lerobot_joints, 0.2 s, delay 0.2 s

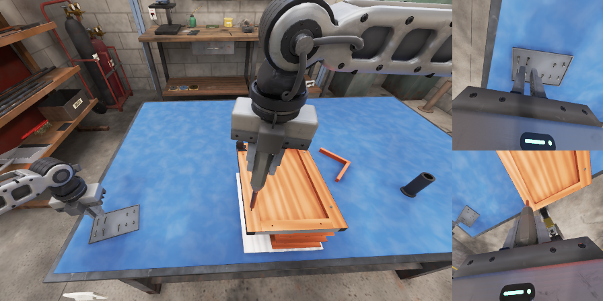R joints 103 30 -88 119 -76 92 -78, 335 -66 1113, 1 1 -100, -21 -98 -1, 29. L joints 29 66 -52 91 68 -71 -147, 383 410 822, -1 0 -100, 21 -98 0, 12. Torso joints 490. Base. Head 0 45. Camera 121 0 1365, 71 0 -71, 0 -100 0
{"right_j1.pos": 103.3, "right_j2.pos": 30.0, "right_j3.pos": -87.5, "right_j4.pos": 118.9, "right_j5.pos": -76.2, "right_j6.pos": 92.2, "right_j7.pos": -78.4, "right_grip.pos": 26, "left_j1.pos": 29.1, "left_j2.pos": 66.3, "left_j3.pos": -52.3, "left_j4.pos": 91.1, "left_j5.pos": 68.1, "left_j6.pos": -71.3, "left_j7.pos": -147.1, "left_grip.pos": 11, "t1.pos": 489.7, "forward.pos": 0.0, "left.pos": 0.0, "turn_left.pos": 0.0, "pan.pos": -0.1, "tilt.pos": 45.0}

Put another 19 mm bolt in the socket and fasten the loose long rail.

{"right_j1.pos": 103.3, "right_j2.pos": 30.4, "right_j3.pos": -87.4, "right_j4.pos": 119.7, "right_j5.pos": -76.1, "right_j6.pos": 92.2, "right_j7.pos": -78.0, "right_grip.pos": 0, "left_j1.pos": 29.2, "left_j2.pos": 66.4, "left_j3.pos": -52.3, "left_j4.pos": 91.1, "left_j5.pos": 68.1, "left_j6.pos": -71.3, "left_j7.pos": -147.1, "left_grip.pos": 11, "t1.pos": 489.6, "forward.pos": 0.0, "left.pos": 0.0, "turn_left.pos": 0.0, "pan.pos": -0.2, "tilt.pos": 45.0}
